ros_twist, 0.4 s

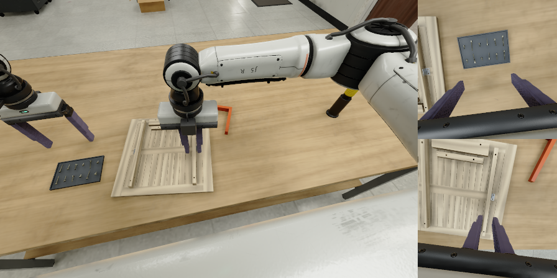R 417 -26 100, 0 0 -100, -16 -99 0, 24. L 540 354 82, -1 0 -100, 1 100 0, 115. Base. Head -12 55. Camera 145 -15 534, 56 -12 -82, -21 -98 0

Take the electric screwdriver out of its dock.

right_twist: {linear: {x: 0.000, y: 0.000, z: 0.000}, angular: {x: 0.00, y: 0.00, z: 0.00}}
right_gripper: {position: 0.024}
left_twist: {linear: {x: 0.000, y: 0.000, z: 0.002}, angular: {x: 0.00, y: 0.00, z: 0.00}}
left_gripper: {position: 0.115}
cmd_vel: {linear: {x: -0.143, y: 0.000}, angular: {z: -0.004}}
head: {pan: 0.00, tilt: 0.00}
